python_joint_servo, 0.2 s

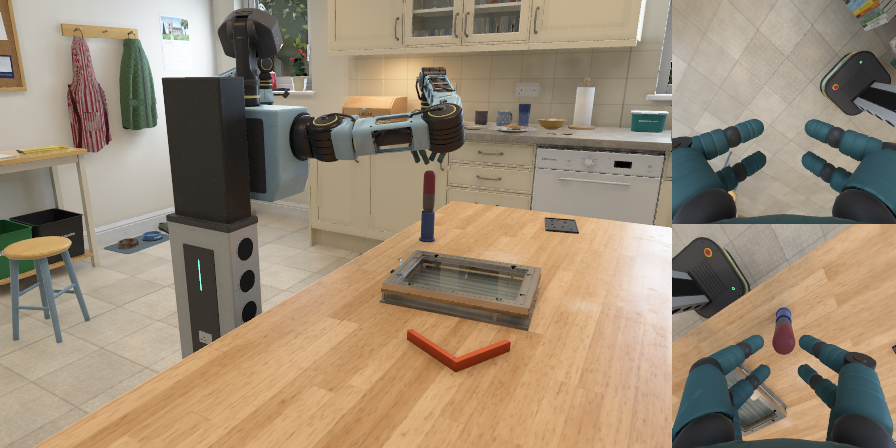R joints 111 79 -89 110 -78 109 -117, 404 -368 246, 1 0 -100, 87 -50 0, 35, tips 19 -28 130, 19 23 129, -19 23 129, -19 -23 129. L joints 111 51 -86 77 99 -112 68, 513 324 302, 0 0 -100, -76 -64 0, 35, tips 19 26 110, 19 -25 110, -19 -25 110, -19 26 110. Torso joints 606. Base. Camera -994 -922 485, 81 51 -28, 53 -85 -1
right.servo_j([1.941, 1.376, -1.554, 1.918, -1.370, 1.895, -2.043])
right.gripper.move(0.035)
right.move_thumb(0.019, -0.028, 0.130)
right.move_index(0.019, 0.023, 0.129)
right.move_middle(-0.019, 0.023, 0.129)
right.move_ring(-0.019, -0.023, 0.129)
left.servo_j([1.929, 0.894, -1.498, 1.346, 1.721, -1.957, 1.188])
left.gripper.move(0.035)
left.move_thumb(0.019, 0.026, 0.110)
left.move_index(0.019, -0.025, 0.110)
left.move_middle(-0.019, -0.025, 0.110)
left.move_ring(-0.019, 0.026, 0.110)
torso.move(0.606)
base.move(0.000, 0.000, 0.000)

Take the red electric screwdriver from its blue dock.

right.servo_j([1.862, 1.437, -1.593, 1.973, -1.431, 1.792, -2.067])
right.gripper.move(0.057)
right.move_thumb(0.019, -0.037, 0.132)
right.move_index(0.019, 0.037, 0.131)
right.move_middle(-0.019, 0.037, 0.131)
right.move_ring(-0.019, -0.038, 0.131)
left.move_thumb(0.019, 0.025, 0.110)
left.move_index(0.019, -0.026, 0.110)
